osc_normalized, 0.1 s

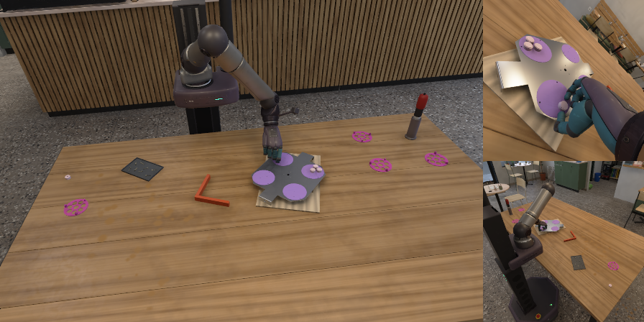R 394 297 23, 1 -1 -100, 100 -3 1, 16, tips 17 25 106, 17 69 108, 6 43 74, -10 40 66, -21 39 60. Base. Camera 1453 87 877, -78 5 -62, 10 99 -4

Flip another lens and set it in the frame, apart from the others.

[-0.002, -0.012, 0.022, -0.001, 0.010, -0.007, 0.66, 0.000, 0.000, 0.000, 0.000, 0.000, 0.000, 0.000, 0.000, 0.000, 0.000, 0.000, 0.000, 0.000, 0.000, 0.000, 0.000, 0.000, 0.000]
